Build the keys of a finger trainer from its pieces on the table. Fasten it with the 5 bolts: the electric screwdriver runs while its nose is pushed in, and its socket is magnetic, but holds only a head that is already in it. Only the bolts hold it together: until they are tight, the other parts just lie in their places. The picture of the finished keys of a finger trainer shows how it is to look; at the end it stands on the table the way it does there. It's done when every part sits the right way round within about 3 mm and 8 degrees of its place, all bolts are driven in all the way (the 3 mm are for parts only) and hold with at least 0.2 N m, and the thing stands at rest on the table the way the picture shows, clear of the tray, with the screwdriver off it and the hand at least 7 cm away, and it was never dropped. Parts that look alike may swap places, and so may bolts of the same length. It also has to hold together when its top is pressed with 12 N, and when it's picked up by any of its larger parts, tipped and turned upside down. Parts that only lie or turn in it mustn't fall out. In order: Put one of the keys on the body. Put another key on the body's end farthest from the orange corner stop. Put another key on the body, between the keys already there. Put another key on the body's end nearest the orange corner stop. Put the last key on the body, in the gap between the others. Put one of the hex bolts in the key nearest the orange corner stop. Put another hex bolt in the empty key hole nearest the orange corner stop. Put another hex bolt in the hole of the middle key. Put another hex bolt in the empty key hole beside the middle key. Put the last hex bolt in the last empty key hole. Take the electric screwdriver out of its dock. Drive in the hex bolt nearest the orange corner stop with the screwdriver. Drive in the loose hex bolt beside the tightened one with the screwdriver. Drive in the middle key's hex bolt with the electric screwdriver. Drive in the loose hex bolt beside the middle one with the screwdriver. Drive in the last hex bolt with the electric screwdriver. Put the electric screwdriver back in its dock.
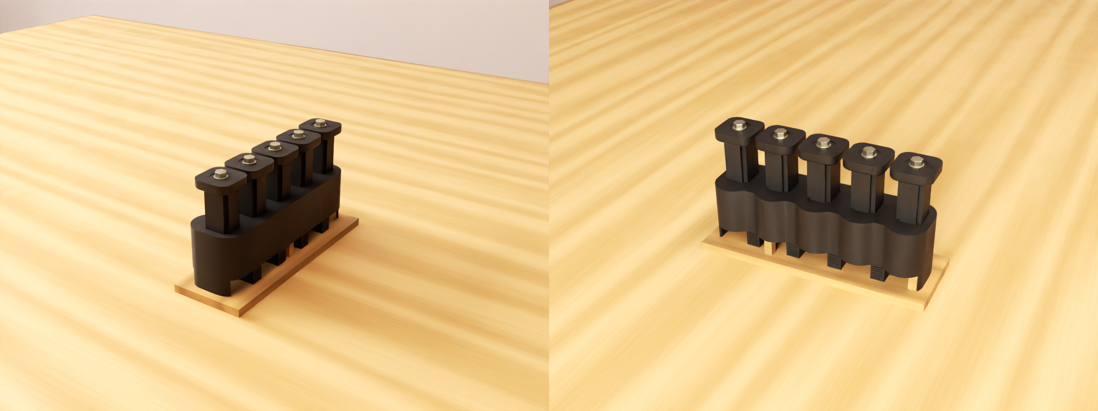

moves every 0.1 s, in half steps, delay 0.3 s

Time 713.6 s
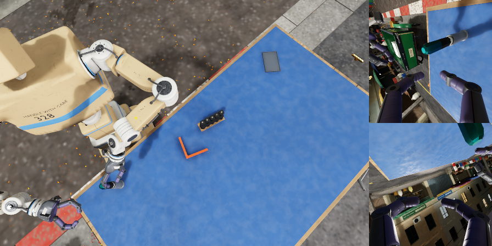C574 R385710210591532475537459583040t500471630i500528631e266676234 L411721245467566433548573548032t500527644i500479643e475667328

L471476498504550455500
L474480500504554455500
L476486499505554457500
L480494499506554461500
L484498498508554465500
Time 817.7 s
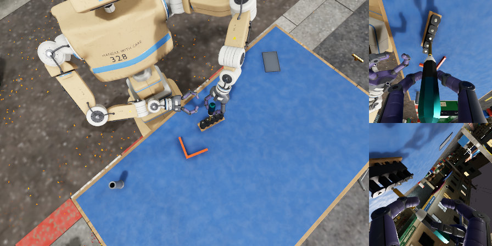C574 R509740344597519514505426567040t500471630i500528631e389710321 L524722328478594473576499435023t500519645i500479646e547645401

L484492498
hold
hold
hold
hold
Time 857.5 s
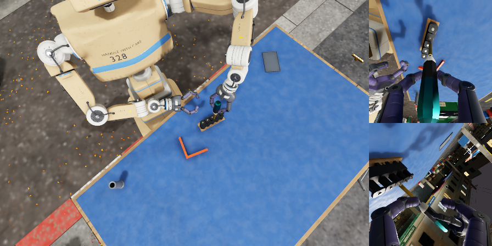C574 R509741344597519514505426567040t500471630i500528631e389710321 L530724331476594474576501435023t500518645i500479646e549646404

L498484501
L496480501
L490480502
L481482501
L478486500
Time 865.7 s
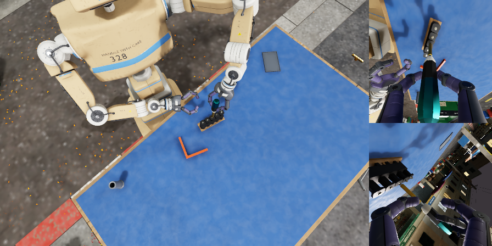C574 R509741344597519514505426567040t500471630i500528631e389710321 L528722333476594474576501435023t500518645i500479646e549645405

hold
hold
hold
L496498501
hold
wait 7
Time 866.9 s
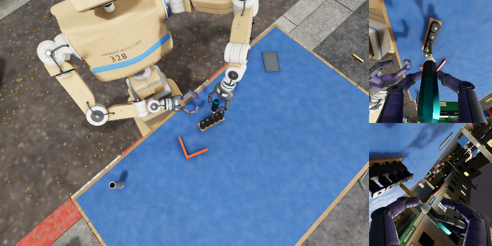C574 R509741344597519514505426567040t500471630i500528631e389710321 L528722333476593474576501435023t500518645i500479646e549645405

hold
hold
hold
hold
hold
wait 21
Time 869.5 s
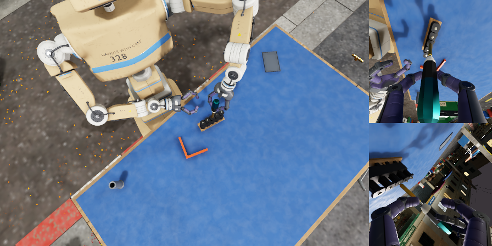C574 R509740344597519514505426567040t500471630i500528631e389710321 L528722333476594474576501435023t500518645i500479646e549645405

hold
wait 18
L498500501
L498502501
L496504501
L496504501
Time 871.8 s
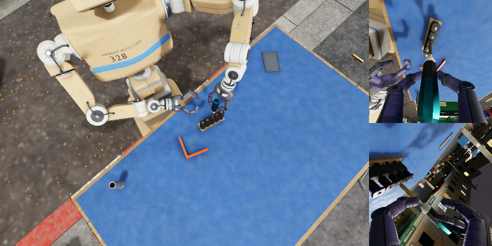C574 R509740344597519514505426567040t500471630i500528631e389710321 L528722333476593474576501435023t500518645i500479646e549645405

L496504501
hold
hold
hold
hold
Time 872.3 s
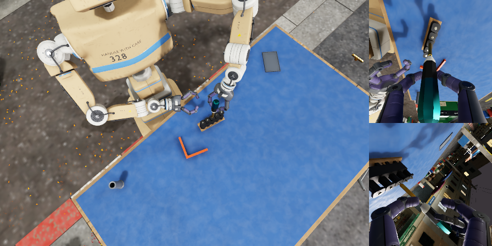C574 R509740344597519514505426567040t500471630i500528631e389710321 L528723332476593474576501435023t500518645i500479646e549646405

hold
hold
hold
hold
hold
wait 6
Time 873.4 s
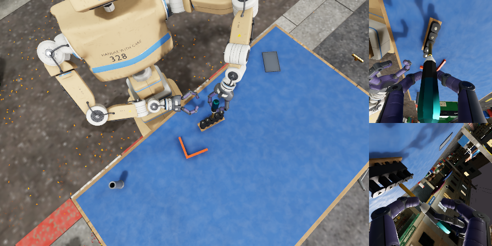C574 R509740344597519514505426567040t500471630i500528631e389710321 L528723332476593474576501435023t500518645i500479646e549646405

hold
hold
hold
hold
hold
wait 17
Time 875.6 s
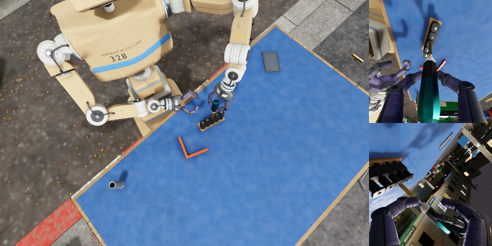C574 R509740344597519514505426567040t500471630i500528631e389710321 L528723332476593474576501435023t500518645i500479646e549646405

hold
hold
hold
hold
hold
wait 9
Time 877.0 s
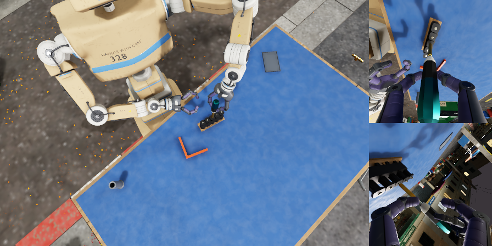C574 R509740344597519514505426567040t500471630i500528631e389710321 L528723332476593474576501435023t500518645i500479646e549646405

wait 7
L497504503
L497506503
L496506501
L496506501
hold
L499506503
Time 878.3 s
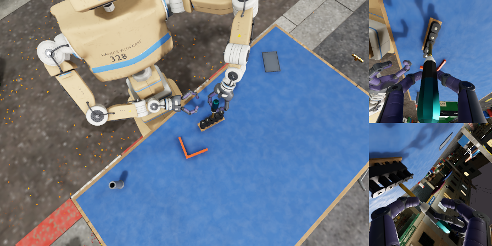C574 R509740344597519514505426567040t500471630i500528631e389710321 L528724333476593473576501435023t500518645i500479646e549646405

hold
hold
L496504501
hold
L496504501
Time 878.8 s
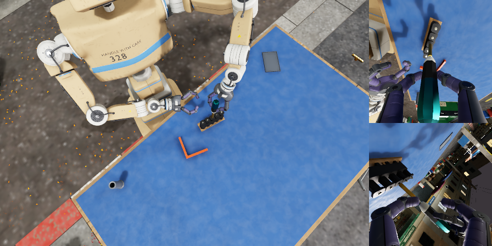C574 R509740344597519514505426567040t500471630i500528631e389710321 L528724332476593473576501435023t500518645i500479646e549646405

L496506501
hold
L496506501
L496508501
hold
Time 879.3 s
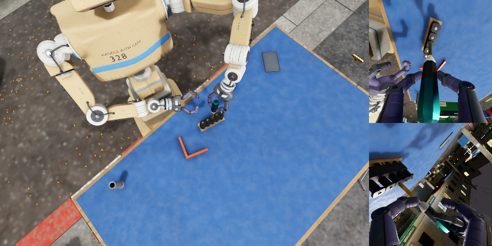C574 R509740344597519514505426567040t500471630i500528631e389710321 L528725332476593473576501435023t500518645i500479646e549646405

L499510503
L499512503
L499512503t500476489
L499514503
L497516503
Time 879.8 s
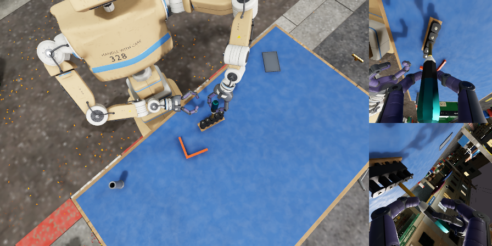C574 R509740344597519514505426567040t500471630i500528631e389710321 L528725332476593473576501435023t500518645i500479646e549647405

L498516505
L500516504i500538481
hold
hold
L498516505
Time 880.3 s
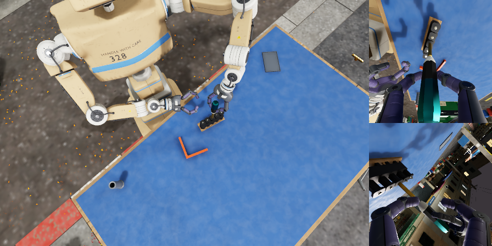C574 R509740344597519514505426567040t500471630i500528631e389710321 L528726332476593473576501435022t500518645i500479645e549647405

L498518505
hold
hold
hold
hold
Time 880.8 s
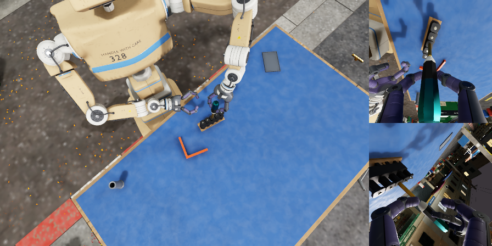C574 R509740344597519514505426567040t500471630i500528631e389710321 L528726332476593473576501435022t500518645i500479645e549647405

hold
hold
hold
hold
hold
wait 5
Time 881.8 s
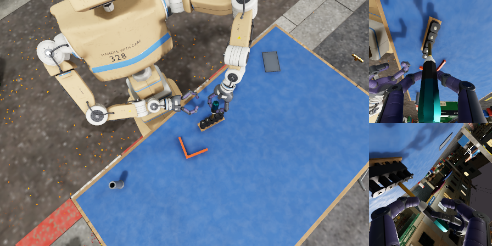C574 R509740344597519514505426567040t500471630i500528631e389710321 L528726332476593473576501435022t500518644i500479645e549648405

hold
hold
hold
hold
hold
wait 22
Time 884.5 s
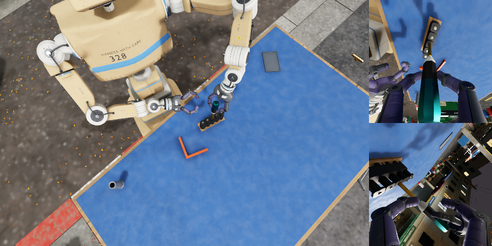C574 R509740344597519514505426567040t500471630i500528631e389710321 L528726332476593473576501435022t500518644i500479645e549648405

hold
hold
hold
hold
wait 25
L493516505505500496500
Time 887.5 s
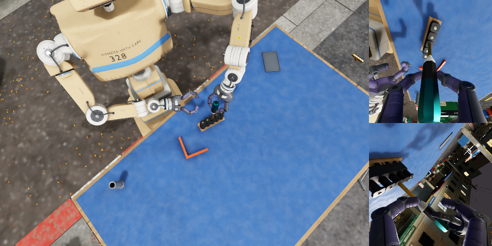C574 R509740344597519514505426567040t500471630i500528631e389710321 L528726332476593473576501435022t500518644i500479645e549648405

L488514503506500493500
L479512495507500486500e478488466
L470510490511500478500
L463512487516498474500
L457512483517500472500
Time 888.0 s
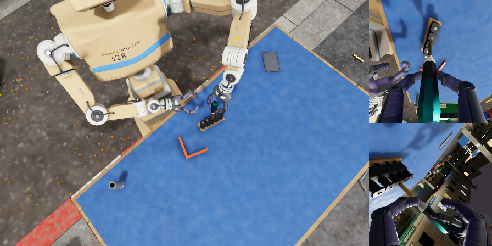C574 R509740344597519514505426567040t500471630i500528631e389710321 L527726332479594475576500435022t500518644i500479645e549647403

L454514482516500470500
L455514484515500473500
L462510485512500480500
L472502490506500489500
L483490496
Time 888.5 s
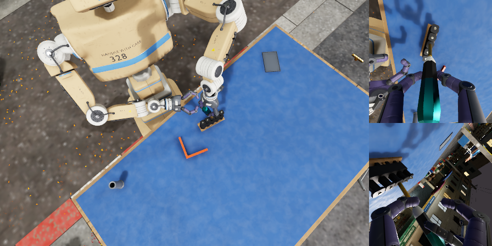C574 R509740344597519514505426567040t500471630i500528631e389710321 L518727327503599487575490435022t500518645i500479646e535641387

L494478500498500501500
L511470511495500509500
L529472525490498519500t500475488i500538480
L546478535487500527500
L557482542484500530500
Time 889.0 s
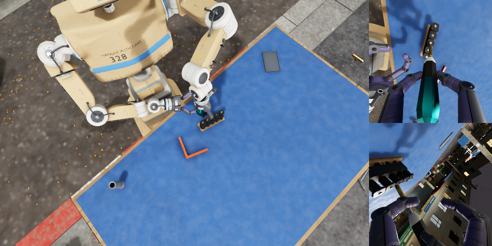C574 R509740344597519514505426567040t500471630i500528631e389710321 L514725325508599490574487434023t500518645i500479646e525639380

L558486544484500530500
L550490540486500529500e557522583
L533492528491500521500
L517496515496500510500
L504498505
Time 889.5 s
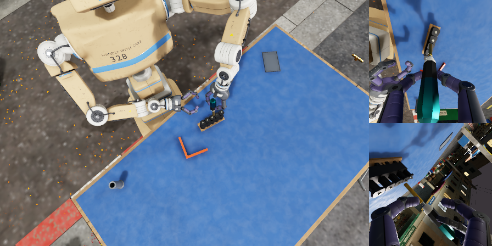C574 R509740344597519514505426567040t500471630i500528631e389710321 L527721334484596477576498435023t500518645i500479646e546642401

hold
L498496501500500500500
hold
hold
L496494501
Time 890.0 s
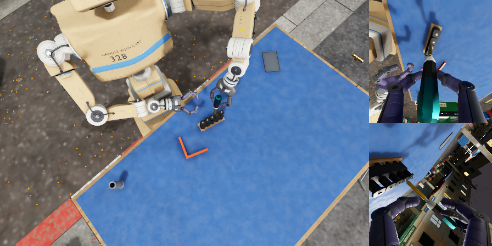C574 R509740344597519514505426567040t500471630i500528631e388710321 L531721337476594474576502435023t500518645i500479646e551644409

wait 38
Lt500476489
hold
hold
hold
hold
hold
hold
hold
hold
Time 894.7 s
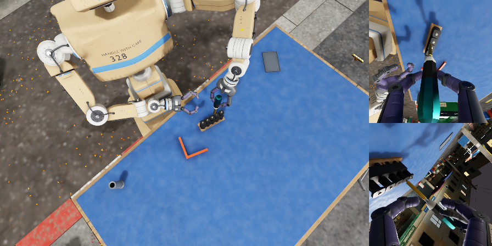C574 R509741344597519514505426567040t500471630i500528631e389710321 L531721337476594474576502435023t500519645i500479646e551644409

hold
hold
hold
hold
hold
hold
hold
hold
hold
hold
hold
hold
hold
hold
hold
hold
hold
hold
hold
hold
hold
hold
hold
hold
Li500538479
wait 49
L496496500
L494496496
L496500495
L497504497
L498506501
L499506503
L501504502
L503500501
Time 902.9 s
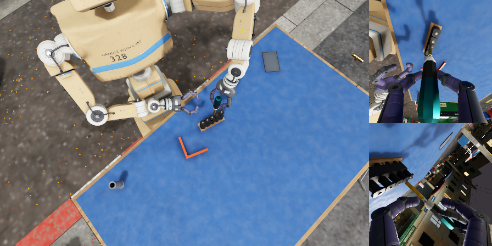C574 R509741344597519514505426567040t500471630i500528631e389710321 L531722336476594475576502435023t500519645i500479646e550644408

L503496501
L503494501
L503494501
hold
hold
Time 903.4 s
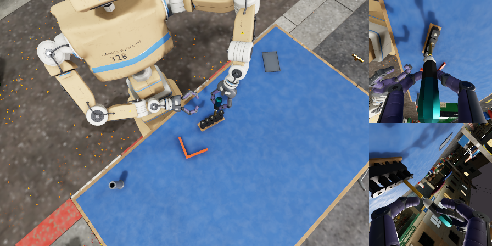C574 R509740344597519514505426567040t500471630i500528631e389710321 L532724336476594474576502435023t500519645i500479646e551645408

L496492501
L496488501
L494482502
L496480500
L499480496
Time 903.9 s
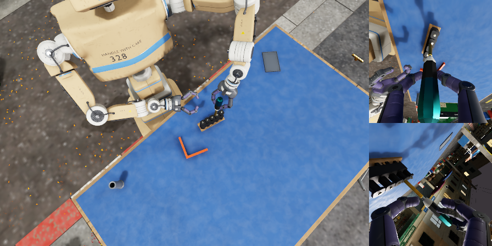C574 R509741344597519514505426567040t500471630i500528631e389710321 L532724336476594474576502435023t500519645i500479646e550645408

L500482494
L502486493
L503492497
L500494500
hold
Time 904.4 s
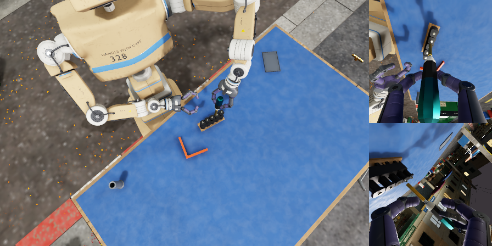C574 R509741344597519514505426567040t500471630i500528631e389710321 L533720335476594474576502435023t500519645i500479646e550644408

hold
hold
hold
hold
hold
